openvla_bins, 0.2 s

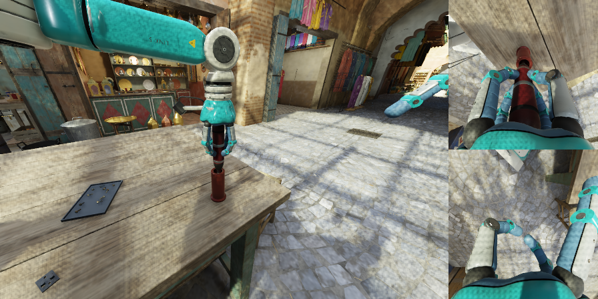R 308 -29 174, 0 91 42, 21 -41 89, 8, tips 0 -11 111, 96 0 109, 0 11 111, -96 0 108. L -15 0 389, -2 90 44, -77 -29 57, 22, tips 0 18 123, 18 0 122, 0 -18 122, -18 0 122. Base. Head 7 25. Camera 327, 0 -91 -42

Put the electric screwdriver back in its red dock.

128 128 128 128 128 128 15 128 128 128 128 128 128 128 128 128 128 128 128 127 131 130 128 128 128 15 128 128 128 128 128 129 128 128 128 128 128 128 128 128 128 128 128
